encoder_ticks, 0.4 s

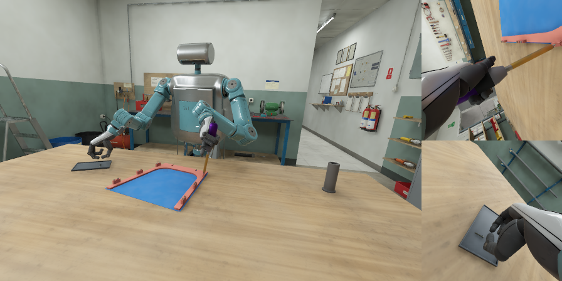R joints 48 9 -31 78 -9 -93 74, 626 -213 31, 7 5 -100, 64 -77 1, 0, tips 18 37 106, 19 58 108, 7 43 74. L joints 36 27 -31 118 -24 -106 -10, 520 349 155, 3 84 -54, -100 7 6, 0, tips 65 -96 79, 21 -30 76, 5 -27 63. Torso joints 249. Base. Camera 1187 598 353, -89 -40 -24, -42 91 4
2598,2154,1691,2935,1942,988,2894,0,18,37,106,19,58,108,7,43,74,2461,2359,1700,3391,1779,846,1938,0,65,-96,79,21,-30,76,5,-27,63,249,0,0,2048

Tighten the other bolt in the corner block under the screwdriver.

2598,2154,1691,2936,1942,987,2893,0,17,36,106,18,58,107,6,43,75,2464,2360,1704,3394,1782,844,1934,0,65,-95,80,22,-30,67,6,-32,57,249,0,0,2048
